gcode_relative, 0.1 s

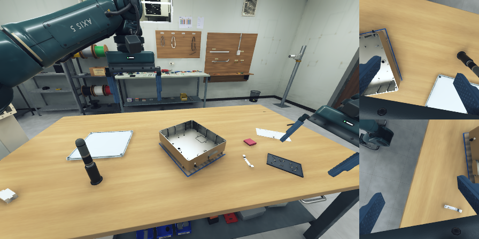R 330 -400 278, 9 41 -91, 84 45 29, 110. L 504 46 404, 0 0 -100, 0 100 0, 110. Base. Head -9 27. Camera 119 -15 521, 88 -14 -46, -16 -99 0

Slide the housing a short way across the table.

T1 G91 G1 X4.7 Y9.6 Z-4.6 A0.7 B0.9 C-0.8 S110.0
